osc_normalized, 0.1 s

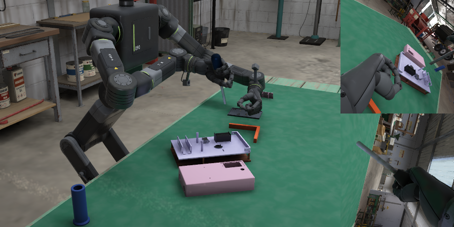R 518 -145 280, 74 -58 -34, 66 73 20, 0, tips 16 48 122, 23 58 124, 5 52 124, -10 37 75, -22 36 73. L 501 68 113, -46 -84 -28, -89 43 17, 0, tips 18 -39 106, 19 -51 108, 7 -45 63, -10 -43 56, -22 -42 51. Base. Camera 1030 -1446 719, -46 81 -37, 87 49 -1

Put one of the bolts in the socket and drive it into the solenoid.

[0.010, 0.122, -0.031, 0.035, 0.006, -0.019, 0.99, 0.000, 0.000, 0.000, 0.000, 0.000, 0.000, 0.000, 0.000, 0.000, 0.000, 0.000, 0.000, 0.000, 0.000, 0.000, -0.017, -0.025, 0.005, -0.004, 0.001, -0.005, 1.00, 0.000, 0.000, 0.000, 0.000, 0.000, 0.000, 0.000, 0.000, 0.000, 0.000, 0.000, 0.000, 0.000, 0.000, 0.000, 0.000, 0.000, 0.000]
